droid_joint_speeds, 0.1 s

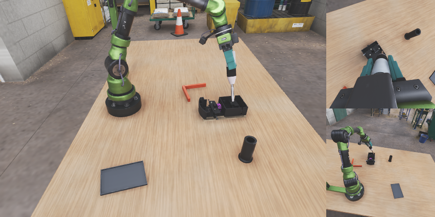R joints -28 19 -27 94 -35 62 11, 482 -34 223, 30 -37 -88, -30 -91 29, 40. Camera 260 -793 579, -7 80 -60, 100 5 -5

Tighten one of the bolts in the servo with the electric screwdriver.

[0.84, -0.36, 0.16, 0.26, 1.28, 0.01, -1.32, 0.68]
